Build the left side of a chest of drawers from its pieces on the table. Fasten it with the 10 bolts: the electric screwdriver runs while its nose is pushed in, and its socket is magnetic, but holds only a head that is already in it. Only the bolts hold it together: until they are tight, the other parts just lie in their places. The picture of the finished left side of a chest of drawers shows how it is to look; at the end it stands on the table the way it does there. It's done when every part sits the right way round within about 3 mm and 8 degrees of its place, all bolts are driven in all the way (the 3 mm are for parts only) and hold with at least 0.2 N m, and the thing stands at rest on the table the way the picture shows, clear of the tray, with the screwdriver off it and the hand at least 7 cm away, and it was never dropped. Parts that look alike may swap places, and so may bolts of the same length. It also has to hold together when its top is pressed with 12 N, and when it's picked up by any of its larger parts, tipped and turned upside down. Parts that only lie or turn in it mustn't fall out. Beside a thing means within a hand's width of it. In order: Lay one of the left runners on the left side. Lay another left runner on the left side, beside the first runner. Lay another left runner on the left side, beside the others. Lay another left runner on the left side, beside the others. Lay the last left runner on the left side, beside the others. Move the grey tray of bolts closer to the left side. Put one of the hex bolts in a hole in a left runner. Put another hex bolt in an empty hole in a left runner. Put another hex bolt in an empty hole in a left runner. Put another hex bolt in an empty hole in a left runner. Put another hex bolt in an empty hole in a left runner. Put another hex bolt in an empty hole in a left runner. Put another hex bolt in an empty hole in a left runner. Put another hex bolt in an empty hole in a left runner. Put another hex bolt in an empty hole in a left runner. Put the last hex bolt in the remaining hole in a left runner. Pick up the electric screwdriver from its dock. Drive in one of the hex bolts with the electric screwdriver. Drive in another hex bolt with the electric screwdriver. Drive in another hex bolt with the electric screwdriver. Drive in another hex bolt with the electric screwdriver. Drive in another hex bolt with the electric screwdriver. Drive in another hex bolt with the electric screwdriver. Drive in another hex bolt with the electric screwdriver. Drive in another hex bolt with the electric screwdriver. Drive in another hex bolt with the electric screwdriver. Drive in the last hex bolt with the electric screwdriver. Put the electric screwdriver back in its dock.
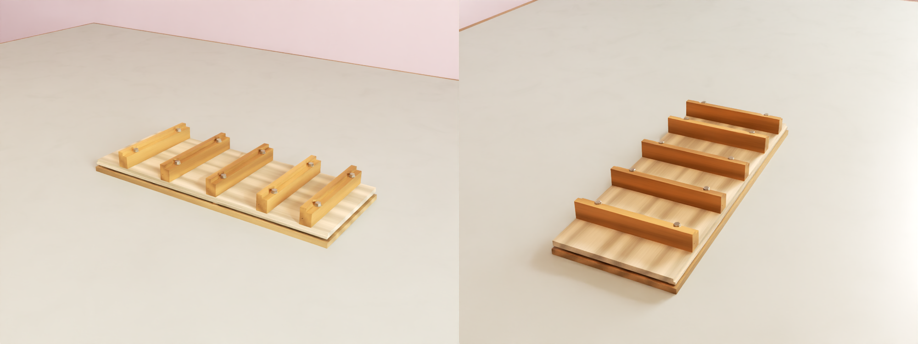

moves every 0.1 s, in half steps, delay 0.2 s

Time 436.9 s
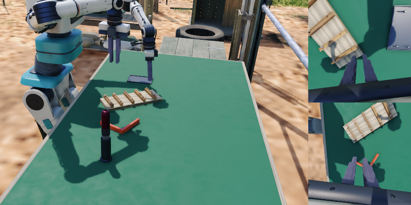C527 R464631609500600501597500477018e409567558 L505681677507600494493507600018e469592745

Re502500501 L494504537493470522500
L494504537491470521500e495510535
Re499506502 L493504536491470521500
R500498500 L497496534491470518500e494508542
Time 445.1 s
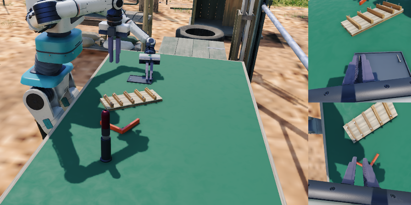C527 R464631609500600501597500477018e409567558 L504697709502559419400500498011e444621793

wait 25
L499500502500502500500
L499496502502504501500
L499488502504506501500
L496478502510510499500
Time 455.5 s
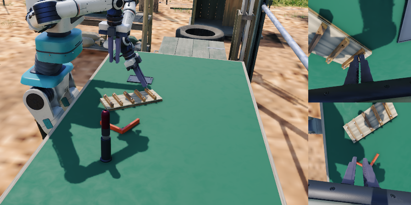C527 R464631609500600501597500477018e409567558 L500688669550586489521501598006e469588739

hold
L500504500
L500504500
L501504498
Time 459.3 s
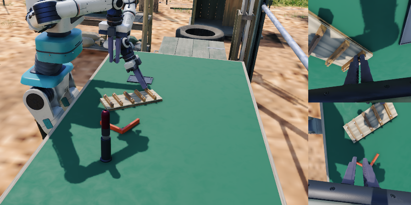C527 R464631609500600501597500477018e409567558 L500691669550586489521501598006e469590739

hold
L502494501
L502484501
L501468503501498503500
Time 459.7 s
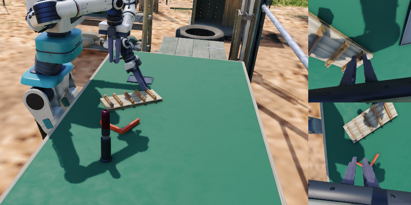C527 R464631609500600501597500477018e409567558 L500691669550586489521501598018e469591738

L496452507501494506500e497462508
L491454518503486509500
L489470531505478518500
L485484536506474523500
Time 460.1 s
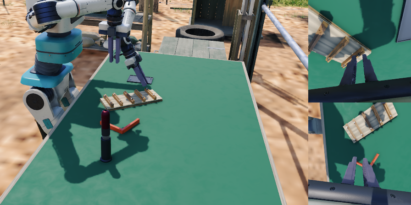C527 R464631609500600501597500477018e409567558 L499684670549587490519501598018e469586740

L483496539505472525500
L483502537503472524500
L483506537502472526500
L483506537500472524500
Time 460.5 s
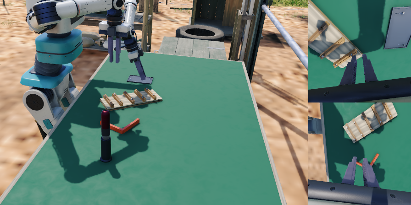C527 R464631609500600501597500477018e409567558 L496680677535594501500499600018e469583743

L483504537499472523500
L484504538498472525500e499506526
L484506535498472525500
L483506532496472524500
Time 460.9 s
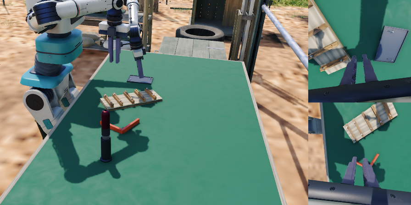C527 R464631609500600501597500477018e409568558 L492681685517598507479497598018e469585748

L482506534493472524500
L482504534493472524500
L481504533492472523500
L480502530490472522500
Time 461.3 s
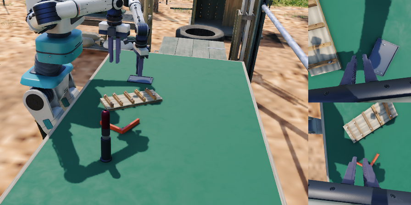C527 R464631609500600501597500477018e409568558 L488682693496600504459494591018e468588756

L482502531490472522500
L484502530487472523500
L486502529486472522500
L486502529487474520500
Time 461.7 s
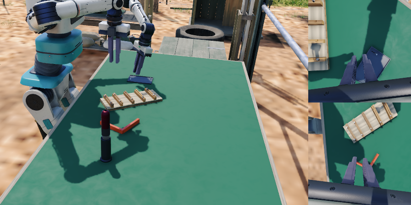C527 R464631609500600501597500477018e409568558 L484682700479598494442492581018e466592766

L487502527485474519500
L488502525482472519500e473516552
L487502527481472518500
L489500527480472515500
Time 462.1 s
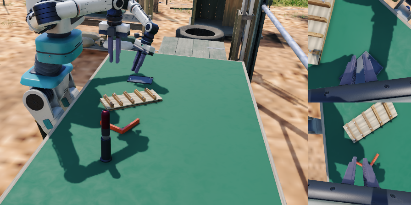C527 R464631609500600501597500477018e409568558 L481682706467592478427490568018e461597778

L487500527480474515500
L491500525478474514500
L491504525478474512500
L491510518478474512500
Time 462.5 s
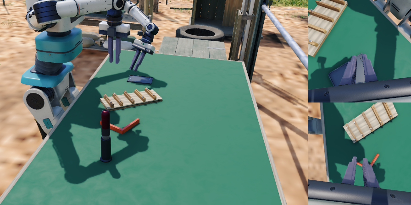C527 R464631609500600501597500477018e409566558 L478682712463582457416489552018e453601790

L491516511479474510500
L495520504480478508500
L497524498482482505500
L498528492486484503500
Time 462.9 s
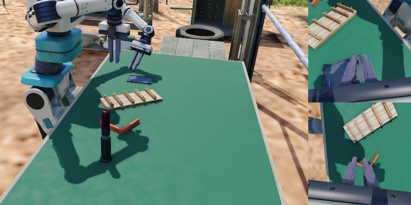C527 R464631609500600501597500477018e409566558 L476684716467570437407489536018e444606799

L498528492489486502500
L498522492492492502500
L501514496494494501500
L501506496
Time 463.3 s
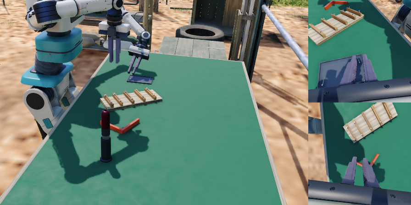C527 R464631609500600501597500477018e409566558 L476690715474561425404490526018e440612801

hold
hold
hold
hold
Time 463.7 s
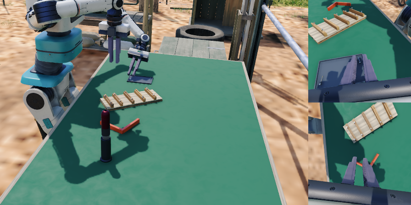C527 R464631609500600501597500477018e409566558 L476692714475559423403490523018e440613801

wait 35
L500500500500500500493
L499506497
L497512493
L497512491500502500500
L498512492
L501512496
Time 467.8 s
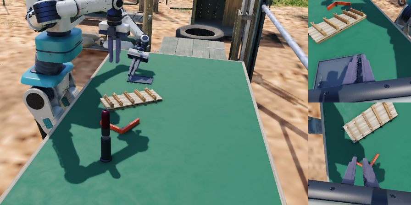C527 R464631609500600501597500477018e409566558 L476693713475559423403490523011e440614800

L501510498
L503504499
hold
L504500501
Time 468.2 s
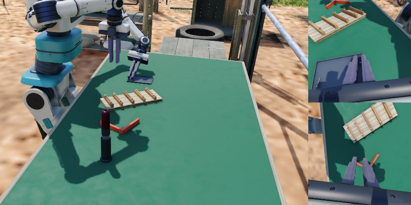C527 R464631609500600501597500477018e409566558 L476696712474559423404490524011e441616799

L506500499
L504500498
L503500499
L501502498499500497500
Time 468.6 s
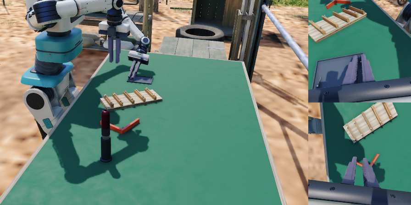C527 R464631609500600501597500477018e409566558 L477696712475559423404490524011e441616798

L500502500499500494500
L499502502498500492500
L499502502497500491500
L497504501497500491500
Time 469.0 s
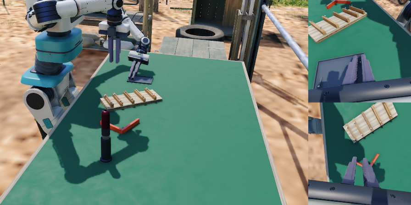C527 R464631609500600501597500477018e409566558 L477696712476559423403492524011e441616799

L498504499498500492500
L500504500499500494500
hold
hold
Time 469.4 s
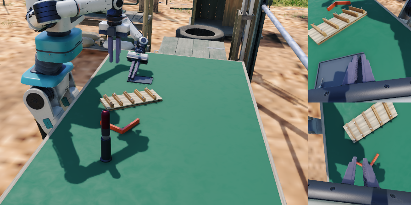C527 R464631609500600501597500477018e409566558 L477697712480559422403499524011e439616800

L499502502502500501489
hold
hold
hold
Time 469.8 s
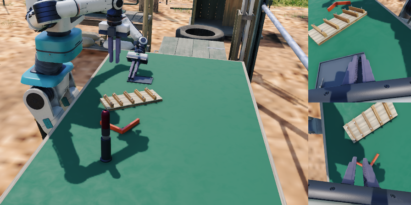C527 R464631609500600501597500477018e409566558 L477697712480559422403500524011e439616801

hold
L500502500500500500500
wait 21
L499498502503502499500
L499492502506506499500
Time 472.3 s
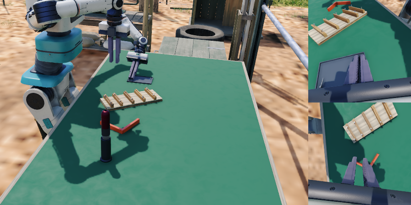C527 R464631609500600501597500477018e409566558 L477697712481559422403500524006e439616801

L499480502508510498500
L496472502512516496500
L494464501513522494500
L495462497517526492500
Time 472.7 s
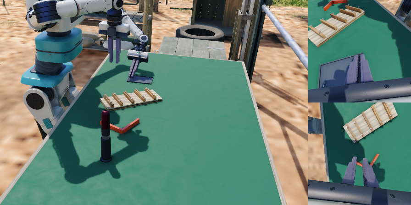C527 R464631609500600501597500477018e409566558 L476694712477563426405500530006e440614801

L494466491520528492500
L494472484521530490500e539466471
L494480479519530489500
L495486475519528486500
